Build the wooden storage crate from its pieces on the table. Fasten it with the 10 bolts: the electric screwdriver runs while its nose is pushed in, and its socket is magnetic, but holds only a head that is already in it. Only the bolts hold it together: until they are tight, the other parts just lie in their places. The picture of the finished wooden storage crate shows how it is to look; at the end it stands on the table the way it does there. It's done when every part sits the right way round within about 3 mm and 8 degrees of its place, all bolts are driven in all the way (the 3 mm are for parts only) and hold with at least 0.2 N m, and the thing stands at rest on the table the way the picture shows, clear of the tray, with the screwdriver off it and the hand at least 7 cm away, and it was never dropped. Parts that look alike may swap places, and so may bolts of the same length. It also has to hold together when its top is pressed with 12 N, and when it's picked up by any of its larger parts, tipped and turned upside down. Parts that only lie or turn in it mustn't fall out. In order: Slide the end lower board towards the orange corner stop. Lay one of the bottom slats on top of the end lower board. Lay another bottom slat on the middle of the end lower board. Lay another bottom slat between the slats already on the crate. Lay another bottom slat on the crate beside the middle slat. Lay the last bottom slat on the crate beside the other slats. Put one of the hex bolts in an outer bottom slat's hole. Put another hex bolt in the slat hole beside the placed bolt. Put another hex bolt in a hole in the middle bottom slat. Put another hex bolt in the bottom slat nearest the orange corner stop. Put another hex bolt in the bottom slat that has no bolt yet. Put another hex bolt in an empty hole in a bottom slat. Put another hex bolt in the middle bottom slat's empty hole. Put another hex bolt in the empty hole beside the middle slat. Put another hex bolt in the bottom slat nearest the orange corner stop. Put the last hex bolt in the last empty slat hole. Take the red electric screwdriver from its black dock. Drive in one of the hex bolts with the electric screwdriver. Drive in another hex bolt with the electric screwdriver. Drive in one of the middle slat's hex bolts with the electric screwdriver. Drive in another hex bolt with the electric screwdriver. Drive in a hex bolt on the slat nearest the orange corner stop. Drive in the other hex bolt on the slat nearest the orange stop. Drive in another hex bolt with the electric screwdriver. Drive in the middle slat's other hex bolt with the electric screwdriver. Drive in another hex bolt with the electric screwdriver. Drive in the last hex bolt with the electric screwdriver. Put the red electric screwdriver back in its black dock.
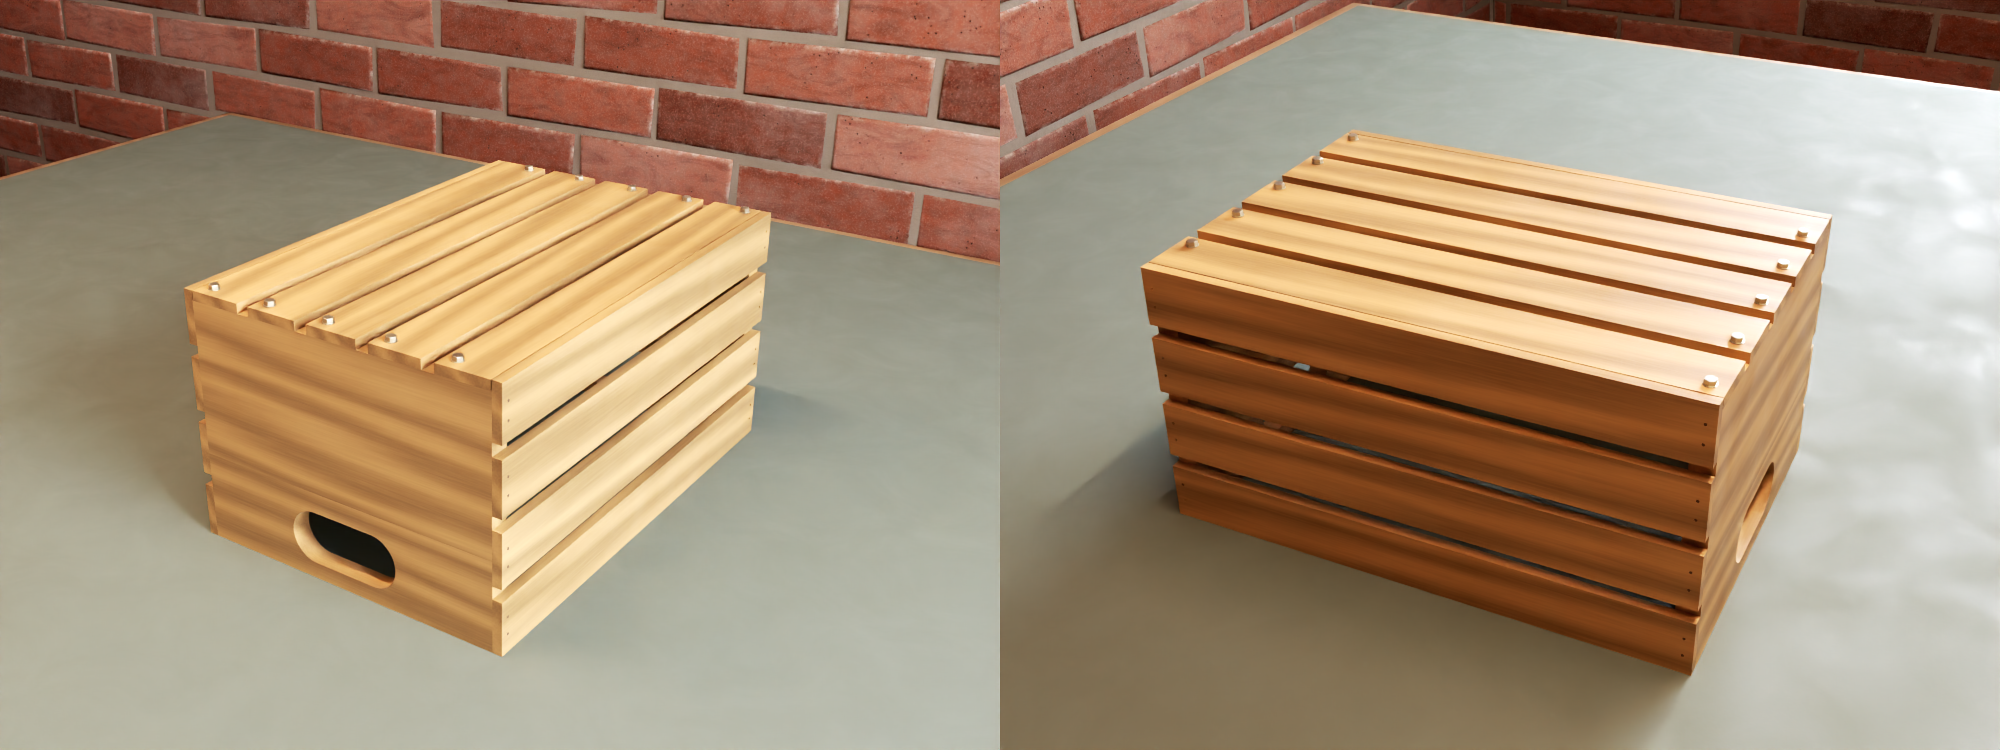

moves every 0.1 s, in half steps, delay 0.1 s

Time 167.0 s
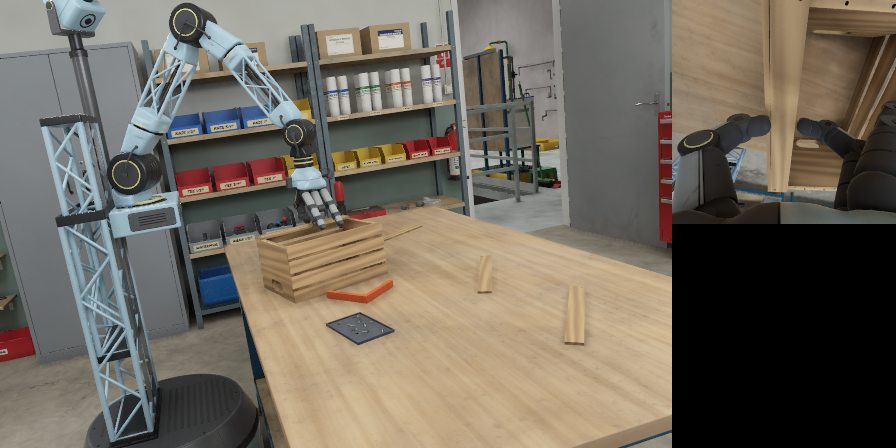C512 R471578659499600500551501414031t500472658i530624657m500526660r470625657e402420682

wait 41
R500496500500496500500t500497500m500503500
R497482503500486500500t500495500m500505500
R495468506500474500500
R491464514500464500500e466482487
R490470521502456501500
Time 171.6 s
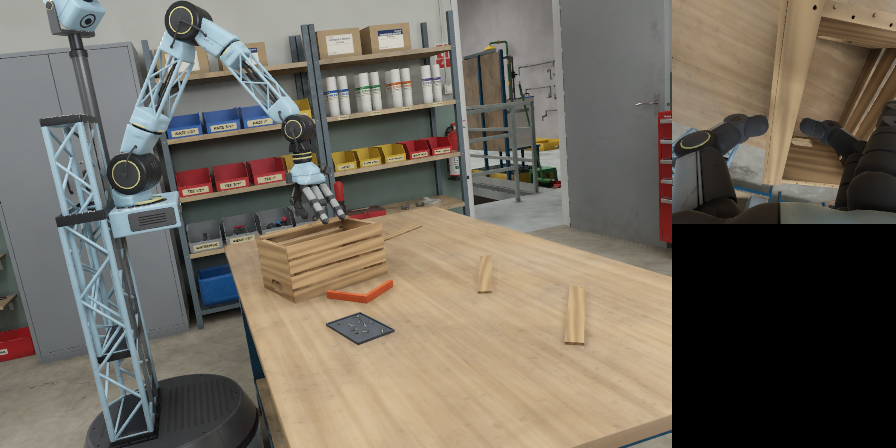C512 R471574660499600500563500422039t500468658i530624657m500531660r470625657e399418682

R488478527502448501500
R486486532502444501500
R483494536500442500500
R483500536501442498500
R483506538503442500500
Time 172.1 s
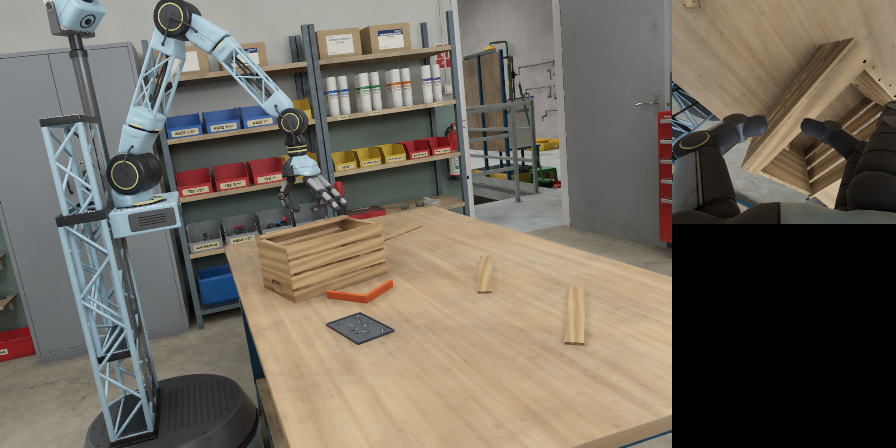C512 R467570668499600499593501462040t500467657i530624657m500531660r470625657e392414680

R481508539502444501500
R481512539502444501500
R479514540500442500500
R479516540500442500500
R481516541502444501500
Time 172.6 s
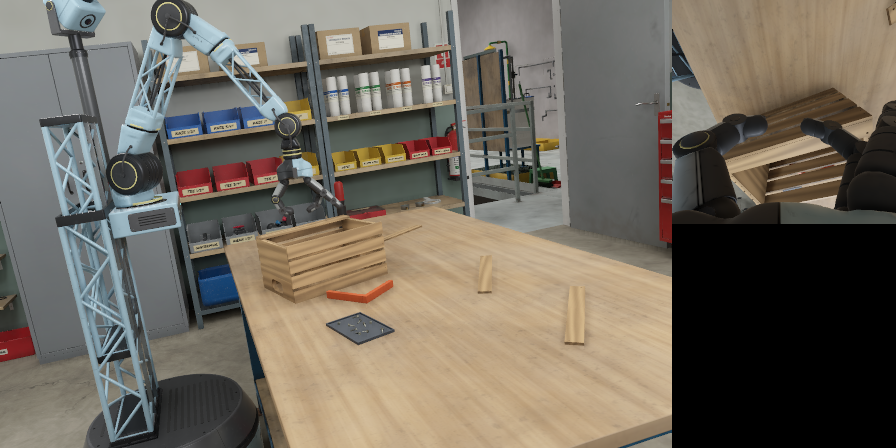C512 R461573679499600499598501521040t500467658i530624657m500531660r470625657e390413679

R481520541502444501500
R481522541503444500500
R480522543501442498500
R480524543501442498500
R480526546500442500500
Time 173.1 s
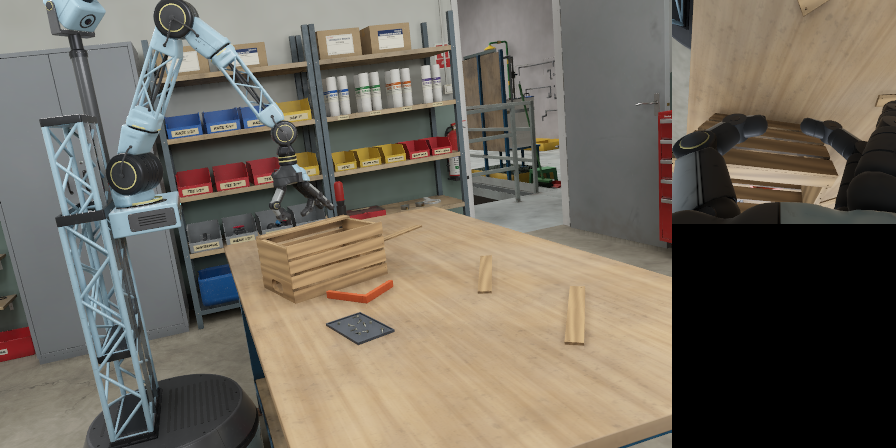C512 R456579691500600500573501568040t500467658i530624657m500531660r470625657e392414678

R480528543502444501500
R480528543502444501500
R480528543501444498500
R478530544501442498500
R478530542500442500500
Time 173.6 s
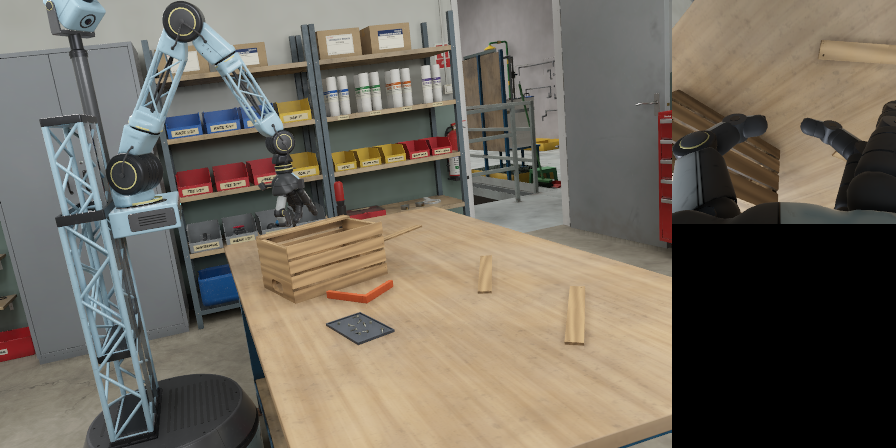C512 R451586701499600500533500594040t500467658i530624657m500531660r470625657e397416679

R479530540500442500500
R478532542500444500500
R480532543502444501500
R481532541502442501500
R482534537501442498500
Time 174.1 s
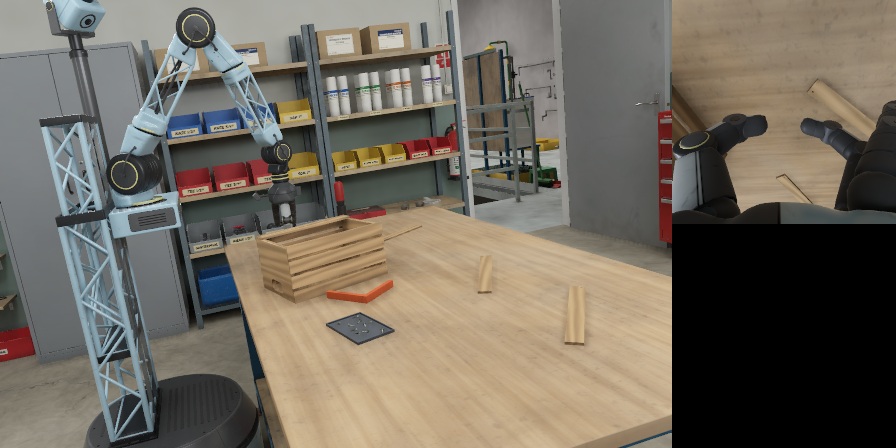C512 R445595713499600500474500596040t500467658i530624657m500531660r470625657e406422682

R481534539501444498500
R481534539500444500500
R482536537500442500500
R482536534501442498500
R484534531501446498500
